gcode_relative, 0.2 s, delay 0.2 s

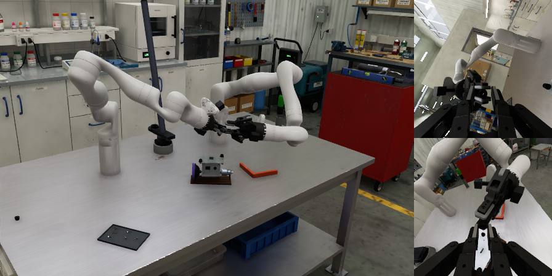R 465 -34 274, -17 87 -47, 94 0 -35, 15. L 468 15 268, -47 -86 18, -35 0 -94, 30. Camera 1560 -1043 804, -71 61 -36, 64 77 4

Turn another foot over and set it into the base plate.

T1 G91 G1 X0.0 Y0.0 Z0.0 A0.0 B0.0 C0.0 S0.3
T2 G91 G1 X0.0 Y0.0 Z0.0 A0.0 B0.0 C0.0 S0.4
